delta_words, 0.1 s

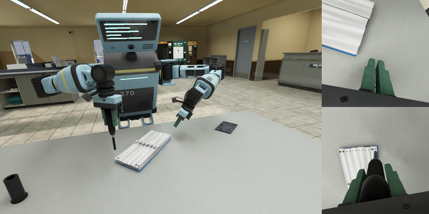R -225 271 612, 0 100 -2, -93 0 36, 34. L 73 399 837, -46 87 19, 40 2 92, 4. Base. Camera 474, -1 32 95, 100 4 0

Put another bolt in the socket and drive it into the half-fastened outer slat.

R up 1 close 34 L right 49 down 2 away 14 tipnear 1 tipright 4 open 3
